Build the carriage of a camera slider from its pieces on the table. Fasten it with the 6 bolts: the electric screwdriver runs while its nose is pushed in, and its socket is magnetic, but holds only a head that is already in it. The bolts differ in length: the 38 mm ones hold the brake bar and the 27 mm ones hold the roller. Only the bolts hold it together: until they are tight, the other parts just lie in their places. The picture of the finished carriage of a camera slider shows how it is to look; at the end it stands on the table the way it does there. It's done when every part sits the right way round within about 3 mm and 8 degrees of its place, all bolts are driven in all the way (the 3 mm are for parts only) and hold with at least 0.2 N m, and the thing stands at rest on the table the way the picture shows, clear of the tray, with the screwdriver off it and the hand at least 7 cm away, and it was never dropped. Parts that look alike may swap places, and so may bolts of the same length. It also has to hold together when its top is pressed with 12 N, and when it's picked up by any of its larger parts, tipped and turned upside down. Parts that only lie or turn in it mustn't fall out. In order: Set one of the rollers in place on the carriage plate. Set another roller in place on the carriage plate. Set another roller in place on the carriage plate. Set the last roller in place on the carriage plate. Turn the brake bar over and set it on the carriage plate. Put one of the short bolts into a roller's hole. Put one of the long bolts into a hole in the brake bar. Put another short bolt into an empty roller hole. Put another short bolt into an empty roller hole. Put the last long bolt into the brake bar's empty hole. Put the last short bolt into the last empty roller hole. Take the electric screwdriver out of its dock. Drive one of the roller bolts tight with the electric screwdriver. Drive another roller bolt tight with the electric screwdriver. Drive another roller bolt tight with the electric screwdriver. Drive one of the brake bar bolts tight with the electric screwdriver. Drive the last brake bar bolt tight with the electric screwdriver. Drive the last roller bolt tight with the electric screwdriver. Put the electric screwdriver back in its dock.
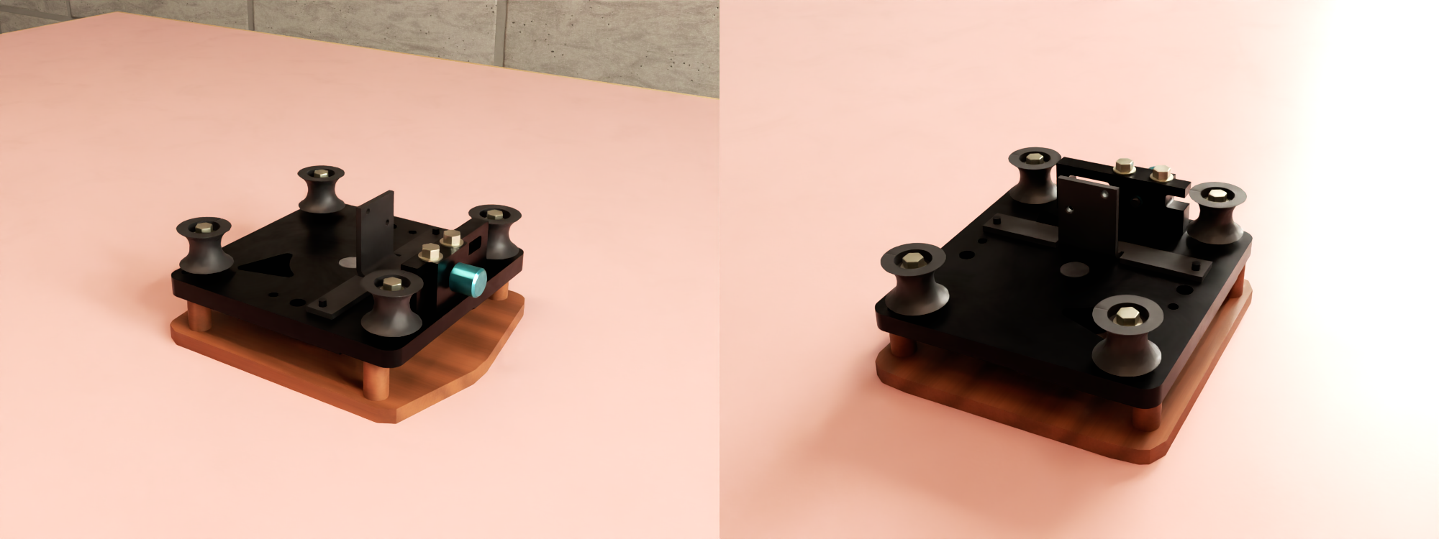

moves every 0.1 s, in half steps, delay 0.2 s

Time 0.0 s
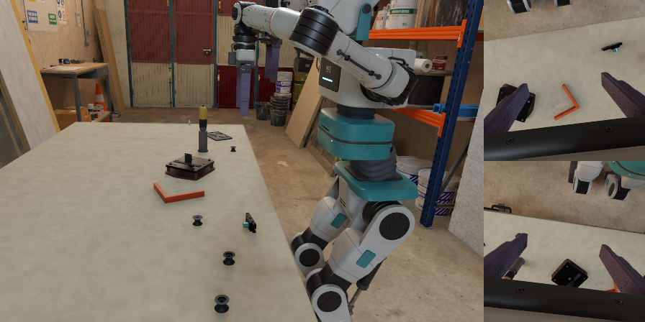C519 R530535606500600498505498400128e575468659 L501549519499600499508499400128e539495451

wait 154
R501500502 L499500503 B500500496
R503500505500502500500 L497500507500502500500 B500500489
R508500512500504500500 L496500515500504500500 B500500480
R511500517500506500500 L494500523500506500500 B500500472
R513500520500508500500 L495500528500508500500 B500500464
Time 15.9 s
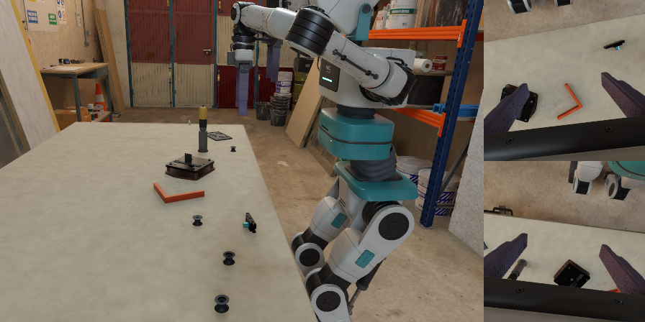C519 R533535609500600498501498400128e580469662 L499549524499600499503499400128e535495455

R513500520500508500500 L495500528500508500500 B500500457
R514500517500506500500 L495500525500506500500 B500500450
R514500514500506500500 L497500524500506500500 B500500443
R514500514502506499500 L498500523501506502500 B500500438
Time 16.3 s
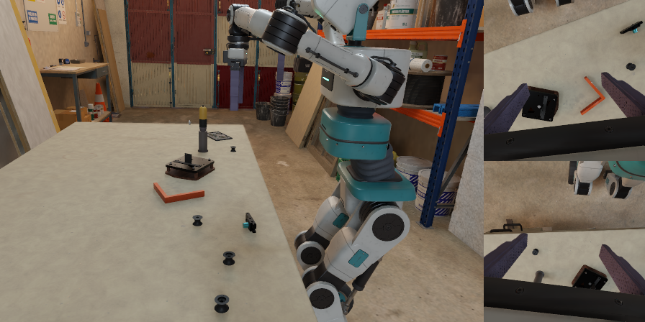C519 R543535620499600498485498401128e593471666 L497549542500600499487499401128e525495466

R513500513502506499500 L500500522501506502500 B500500433
R514500510500504500500 L501500519500504500500 B500500429
R513500508500504500500 L502500518500504500500 B500500425
R512500507500504500500 L505500514 B500500422
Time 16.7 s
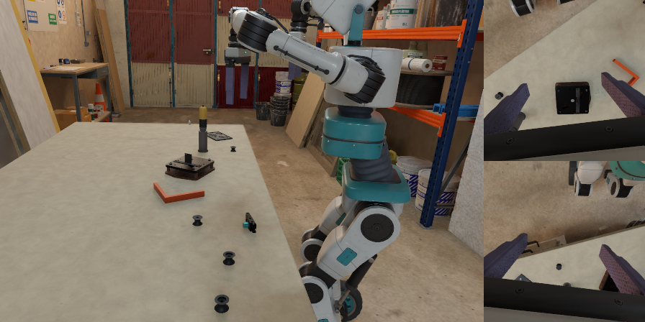C519 R565535636499600498458498409128e627474669 L499549573499600499461499408128e507495495

R509500503 L504500509501502502500 B500500421
R506500501500502500500 L502500506500502500500 B500500421
R503500501 L501500504500502500500 B500500421
B500500421
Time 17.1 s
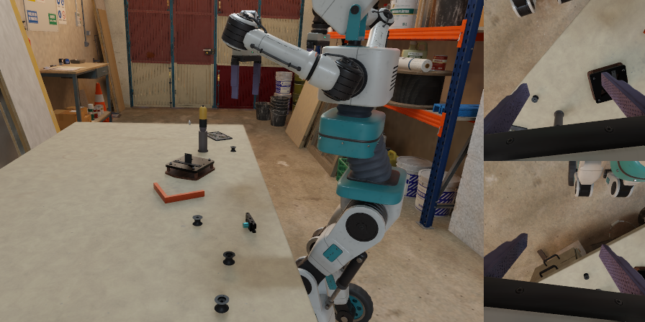C519 R587535643498600499438498421128e650476664 L508549598499600499440499420128e500495517

B500500423
R497500499 L498498497 B500500426
R493500500502498499500 L494500492500498500500 B500500430
R488498501502496499500 L493500490500496500500 B500500435
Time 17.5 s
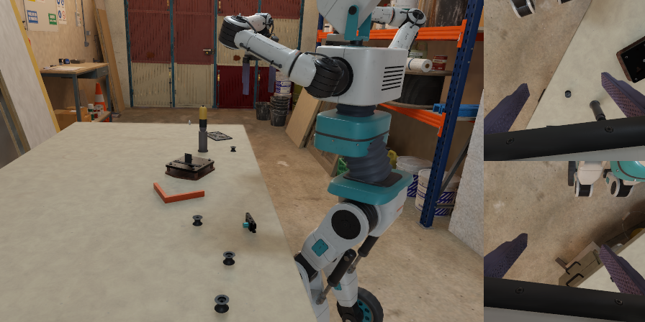C519 R613535646498600499419498441128e683476646 L525549624499600500420499439128e495495551

R487498499500496500500 L491500490500496500500 B500500440
R486500500500496500500 L488500489500496500500 B500500446
R484502501500496500500 L487500487500496500500 B500500452
R482500502500494500500 L483500485500494500500 B500500459
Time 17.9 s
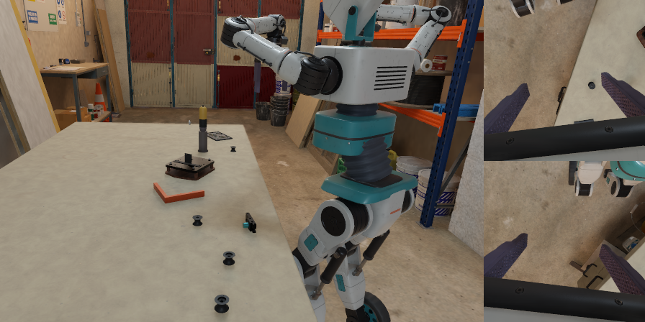C519 R629535644498600500411498455128e697474631 L538549636499600500412499453128e496495571

R481498503500494500500 L483500485502494499500 B500500467
R479500505500494500500 L482500483500494500500 B500500476
R478500503500492500500 L479500483500492500500 B500500484
R478500503500492500500 L477500484500492500500e484494477 B500500492
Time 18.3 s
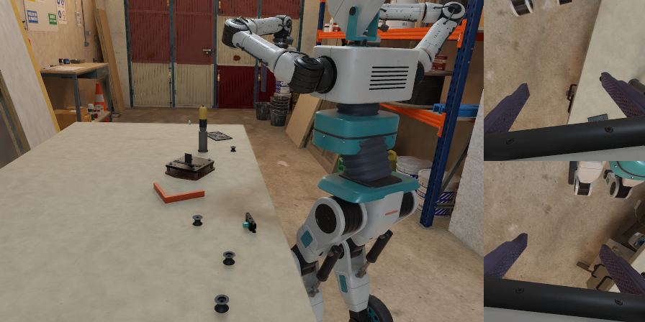C519 R635535642498600500408498461128e702471623 L544549640499600500409499458128e495496579

R476500504500494500500 L477500484500494500500 B501500500
R476500504500494500500 L478500481500494500500 B502500509
R475500505500492500500 L478500481500492500500 B504500517
R473500503500492500500 L478500481500492500500 B506500525
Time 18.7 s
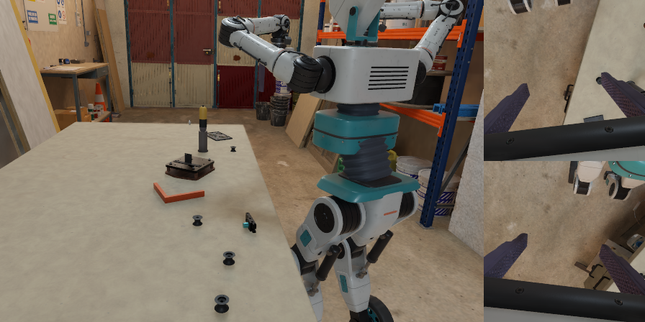C519 R631535643498600500410498457128e699469623 L540549638498600500411499455128e493495577

R475500502500492500500 L479500480500492500500 B509500534
R477500501500492500500 L481500479499492498500 B511500542
R477500501500494500500 L481500479499494498500 B512501548
R478500500500494500500 L484500480500494500500 B513501555
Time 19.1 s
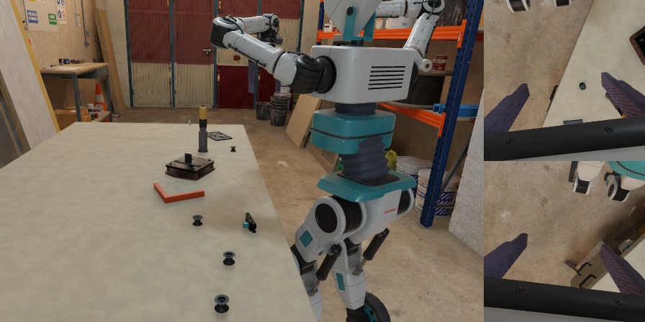C519 R612535649499600499419499442128e681466637 L524548628499600500420499440128e484496560

R481500496500494500500 L487500480500494500500 B515501561
R482500498501494502500 L489500483498494501500 B516501566
R484500498 L490500485498494501500 B517501570
R486500497500496500500 L493500486500496500500 B518501574
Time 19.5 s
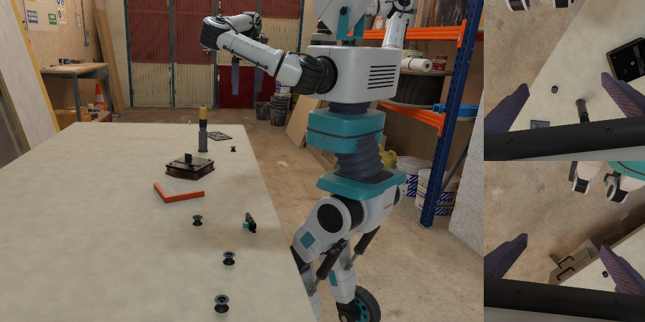C519 R589535653499600499432499427128e663464650 L507549614499600500434499425128e480497543

R488500496500496500500 L495500486500498500500 B519501577
R491500497500496500500 L495500489500498500500 B520502579
R493500497 L497500492500498500500 B520502579
L498500494500498500500 B520501579
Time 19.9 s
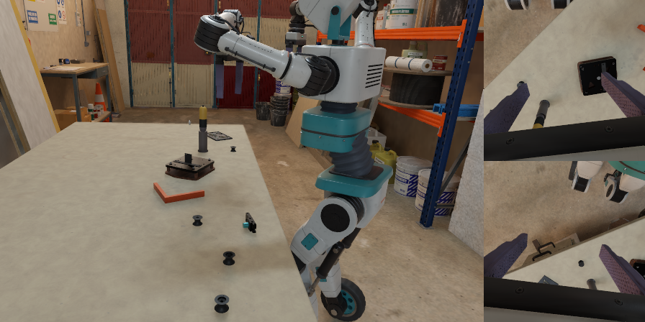C519 R558535651499600499454499411128e631464666 L489549592499600499456499410128e480497518

L501500497 B519501579
B519501577
R503500501 L501500502 B518502574
R505500504498502501500 L500500507499502498500 B517502570
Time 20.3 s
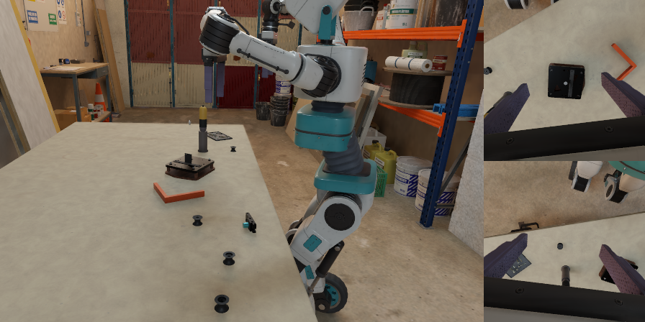C519 R529535642500600499478499403128e595463675 L477549568499600499480499402128e487497493

R506500506 L499500510 B516501566
R508500509500504500500 L498500516500504500500 B515500560
R509500513500506500500 L497500517 B513500554
R509500513 L495500518498506501500 B512501548
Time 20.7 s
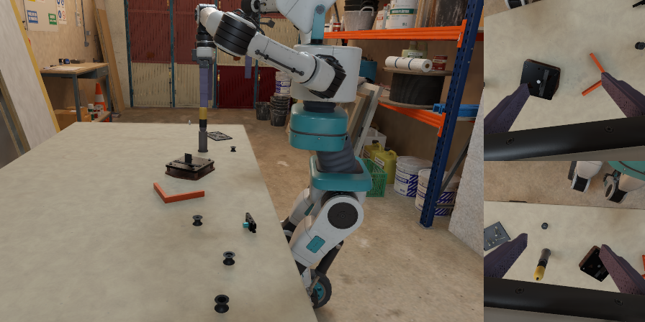C519 R507535630500600498498498400128e564464676 L471549547500600499500499400128e497497475

R511500512500504500500 L495498518498506501500 B510501541
R512500514500506500500 L493500519500506500500 B508500533
R512500518500508500500 L494500523500506500500 B506500525
R512500521500508500500 L493500526500506500500e490492521 B504500517
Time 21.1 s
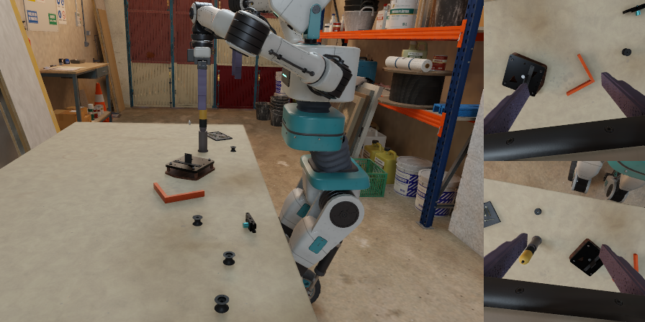C519 R496535622500600498508498400128e545465675 L469549536499600498510498401128e504497467

R512500521500506500500 L492500527500508500500 B502500509
R513498520500506500500 L491498526500508500500
R511500517500506500500 L492498524500506500500
R508500512500504500500 L494500516501504502500
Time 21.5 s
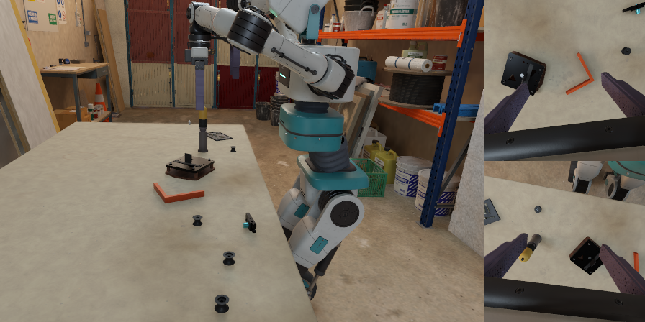C519 R496535624500600498507498400128e541468678 L467549537500600498508498400128e505496469

R504500507 L497502507
R501500502
hold
hold
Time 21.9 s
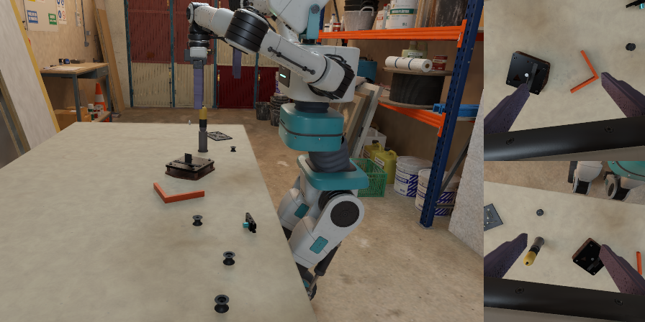C519 R497535626500600498505498400128e543469679 L466549540499600499507499400128e504496471

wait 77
R502502499499500498500
R507504496495502496500
R512508489493502493500
R518512483491504490500e501502502
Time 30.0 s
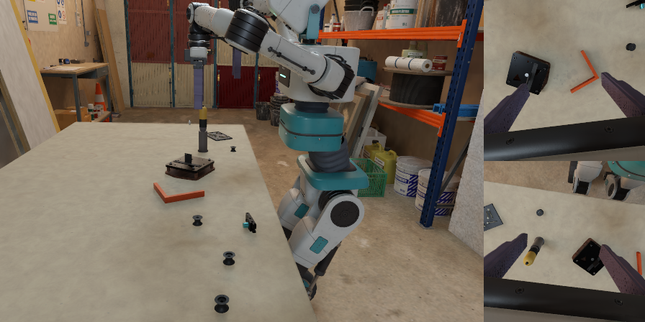C519 R497536625501600497504497400128e542469680 L466549540499600499507499400128e504496471

R523514480487506487500
R528512474483506485500e501508509
R534514468479508480500
R538512463475510478500e501512512
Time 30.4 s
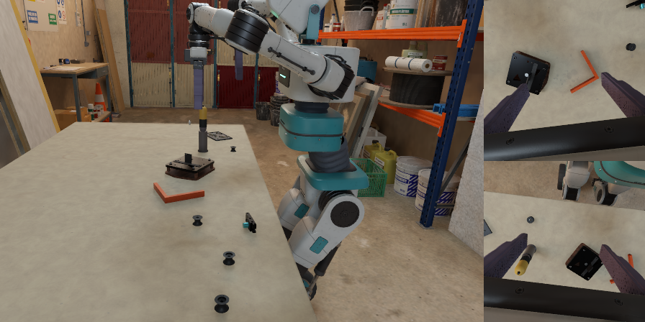C519 R501538622507599490501490401128e542470681 L466549539499600499507499400128e504496471

R539508457473514475500e503512512
R541502450471516471500e500516514
R541496446466520467500e497520517
R536488442464524464500e498520518
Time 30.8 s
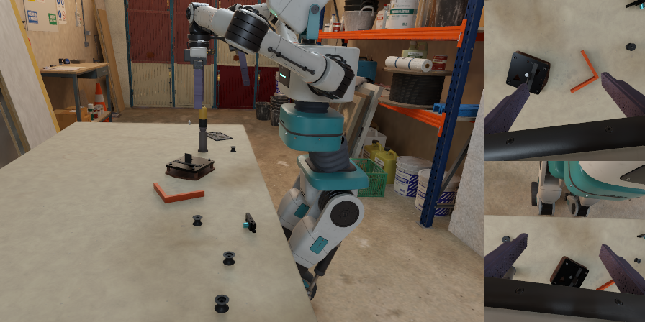C519 R511542612524592468487470405128e542473684 L466549540499600499507499400128e504496471

R532478440463526462500e500522517
R524468438463530460500e501526519
R512460439461536456500e502528521
R495452443461542454500e503530522
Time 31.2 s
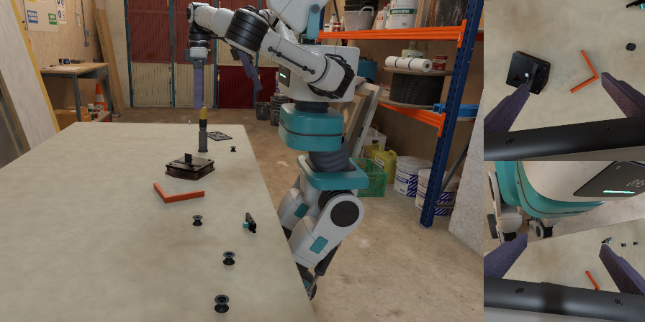C519 R519541600536573442464454419128e542477687 L466549540499600499507499400128e504496471

R475446449464546450500e504532524
R452446458463552445500e506534523
R424448469464560440500e514536524
R396452488469568432500e520540525
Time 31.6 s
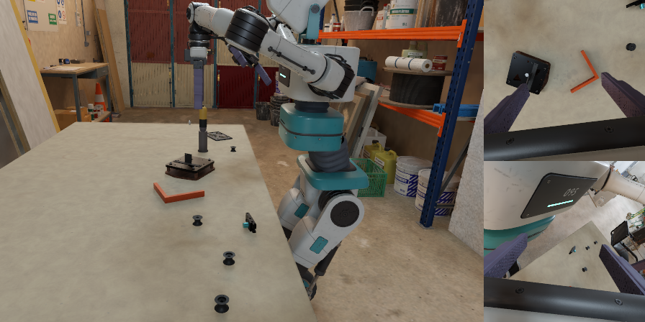C519 R520529583531534411421457456128e543485693 L466549540499600499507499400128e504496471

R363460515472576422500
R346472543474578419500
R351482565474574421500
R366488576472566430500e536536517
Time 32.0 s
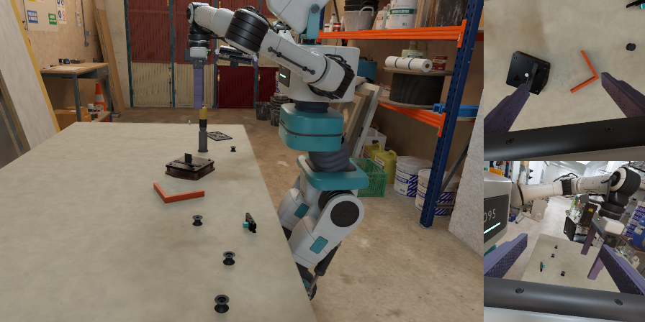C519 R500517579494507400400497506128e547492697 L466549540499600499507499400128e504496471

R383490584469558436500e530540516
R397494591465554437500e526542517
R410500592460552438500
R422510589458548437500
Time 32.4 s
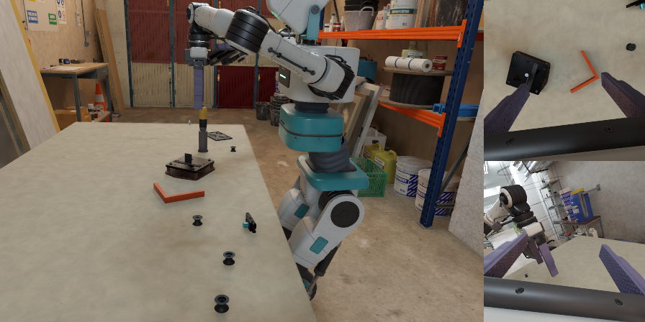C519 R468511593448502415429554545128e554499700 L466549540499600499507499400128e504496471

R434522585452546436500e509546510
R445530580450544437500e504552509
R457534572449542438500e498548508
R473544559449538438500e493540507
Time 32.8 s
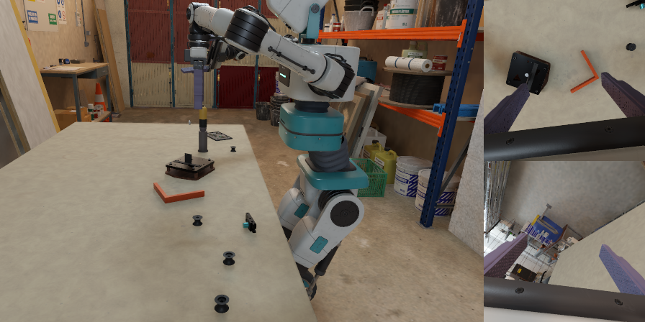C519 R448512613423511437483592536128e558507703 L466549540499600499507499400128e504496471

R482550548449536438500e489536505
R493556536451534439500
R502560525454534439500e479528502
R513556515457532440500
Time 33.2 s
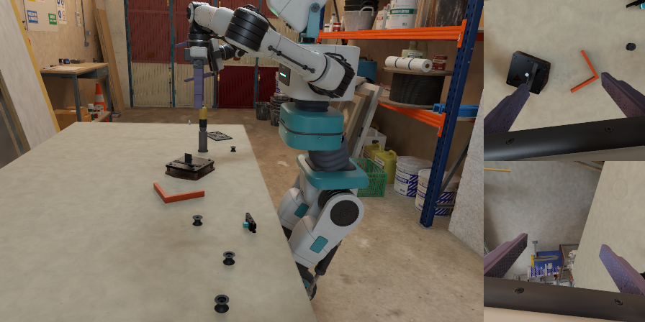C519 R438521630416528454534594494128e557516704 L466549540499600499507499400128e504495471

R522556507463530441500
R530554502466530443500
R538550499470530445500
R542544498476530446500e471508496
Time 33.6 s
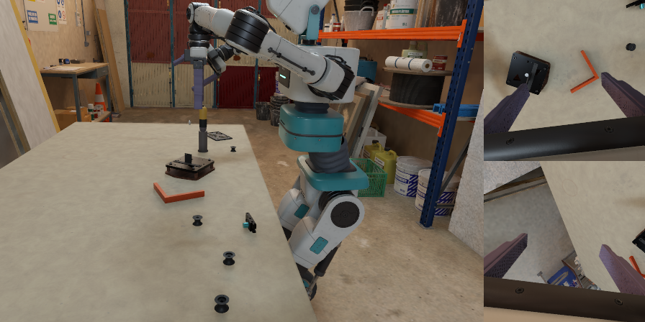C519 R439538636426554461567555450128e551522704 L466549540499600499507499400128e504496471

R547540498481528447500e468502495
R550536500485528450500e469498494
R554530502492528452500e472494495 Le501506502
R557524505496528455500
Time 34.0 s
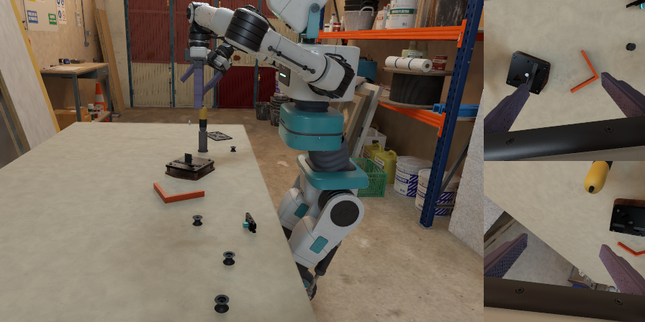C519 R449550637443574464567516427128e545522704 L466549540499600499507499400128e504494471

R567514510497534449500
R575510515501536448500e471472493
R560508517506528459500 Le500500500
R551506519508524466500e483480492
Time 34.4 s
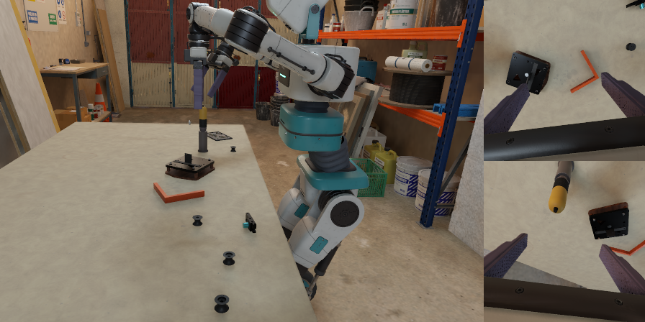C519 R462556639463588471551493414128e540520703 L466549540499600499507499400128e504495471

R548500521510524472500 Le501504502
R545494520510522476500e492476496
R543494521510520476500
R536490521511518481500
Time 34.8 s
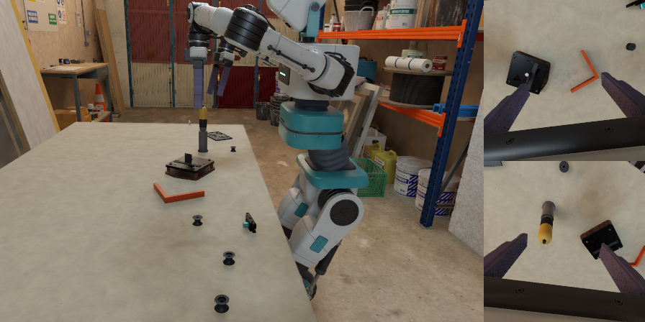C519 R474557643479596480533488406128e537518702 L466549540499600499507499400128e504495471

R533494521510518483500e495486496
R529490519510516486500
R526490517509512489500
R521492513508510490500e498486497
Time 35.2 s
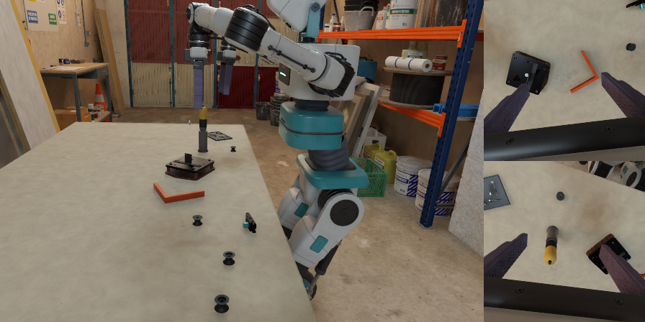C519 R484555649493599491515492401128e535513701 L466549540499600499507499400128e504495471

R515494512507508493500
R511494509506506494500
R509496506502504496500
R505498504502502499500
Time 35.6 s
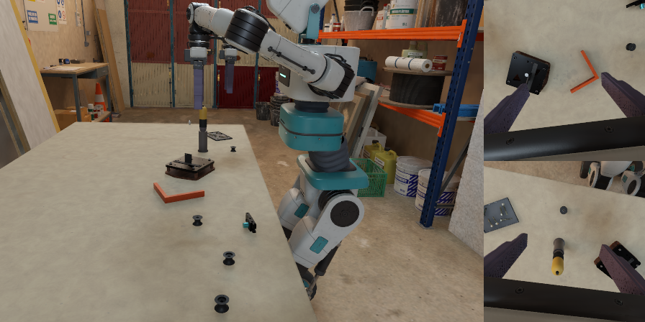C519 R489553651499600497507497400128e535511700 L466549540499600499507499400128e504495471

hold
hold
hold
hold
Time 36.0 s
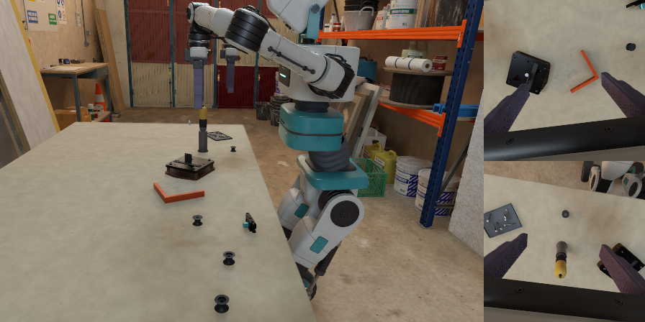C519 R490553652500600498506498400128e535511700 L466549540499600499507499400128e504495471

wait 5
R500502500500500500460
R500506500500500500460
R502516499500500500460
R502534499
R501552502
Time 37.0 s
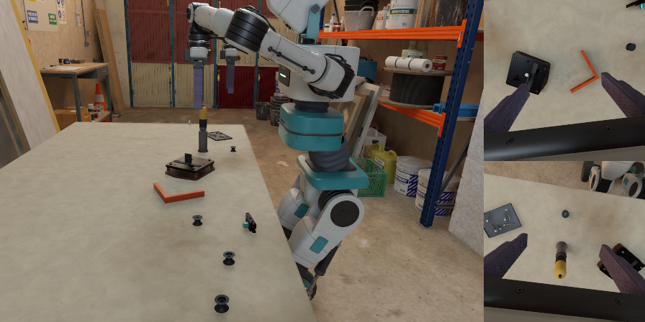C519 R490554652500600498506498400128e535511700 L466549540499600499507499400128e504496471

R500570500500500500460
R499586498500500500462
R499596498
R500602500
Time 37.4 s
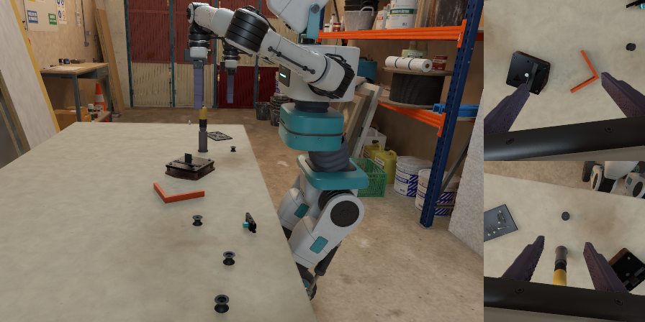C519 R490567652500600499506499400060e537515701 L466549540499600499507499400128e504495471

R501602502
R502598503
R502590503
R500580500
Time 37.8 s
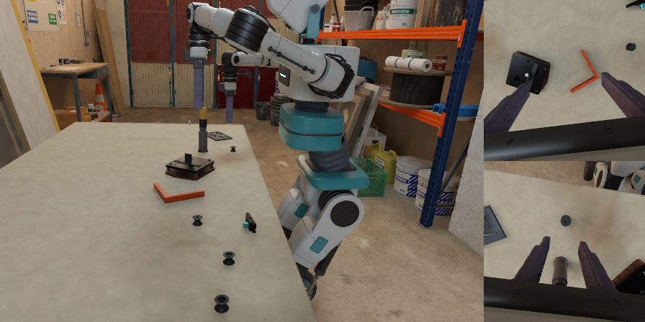C519 R490590652501600499506499400051e539520702 L466549540499600499507499400128e504495471

R499566498e488502496
R501550497
R501530497
R500514500
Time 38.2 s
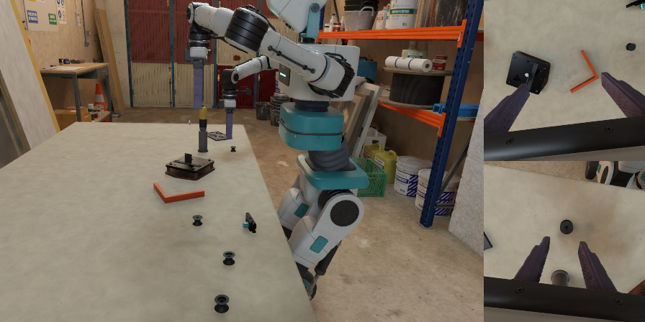C519 R491608652501600499506499400051e536523702 L466549540499600499507499400128e504495471

R498504501
hold
hold
hold
hold
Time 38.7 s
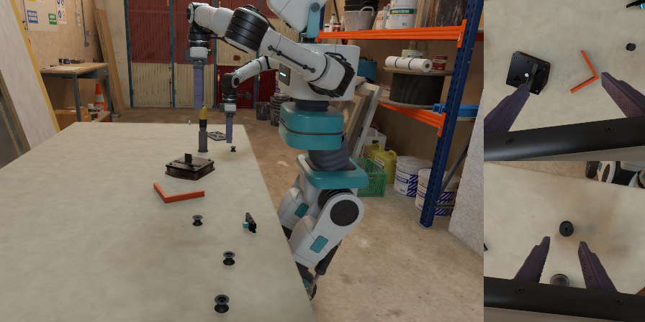C519 R491610652500600498506498400051e536523702 L466549540499600499507499400128e504495471

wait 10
R504504499
R507510500
R514518500
R520528501
R520534501
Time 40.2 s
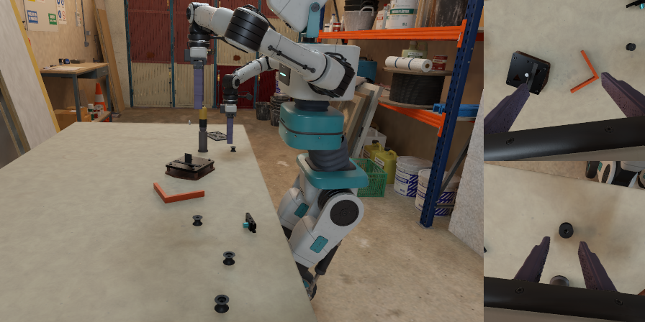C519 R492612652500600499506499400051e537524702 L466549540499600499507499400128e504495471

R514536500
R507530500
R503522501
R500512500
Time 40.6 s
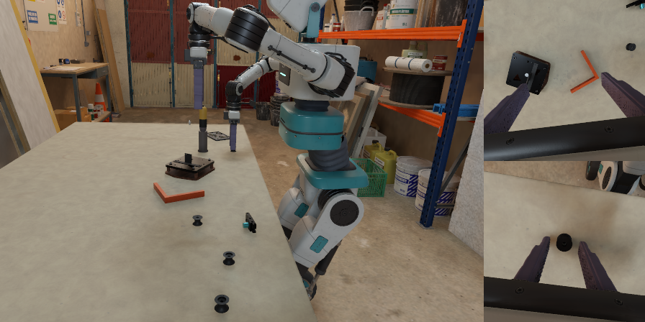C519 R495619652500600499506499400051e537525702 L466549540499600499507499400128e504495471

R498506501
R498502501
hold
R500500500500500500460
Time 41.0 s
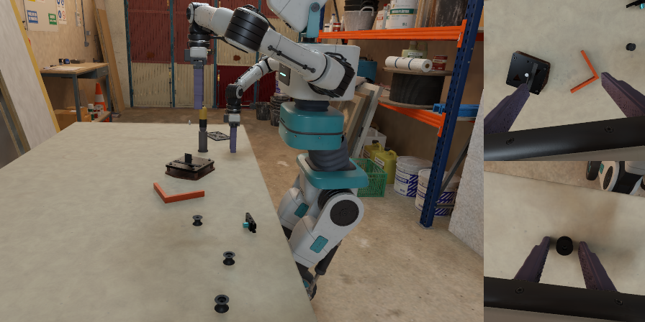C519 R495621652500600499506499400051e536525702 L466549540499600499507499400128e504495471

R500500500500500500460
R500500500500500500460
hold
R500500500500500500460
R500500500500500500490
R500500500500500500490
